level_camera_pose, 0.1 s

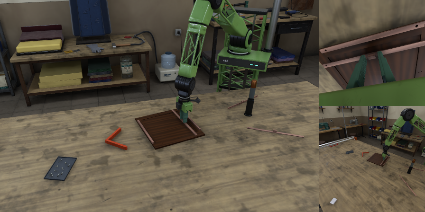R 134 855 1305, 0 100 0, 40 0 -92, 30. Base. Camera 874, 0 50 87, 100 1 0
R534714576500600500540500408030 B500500500

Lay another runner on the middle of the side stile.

R534709576500600500540500408036
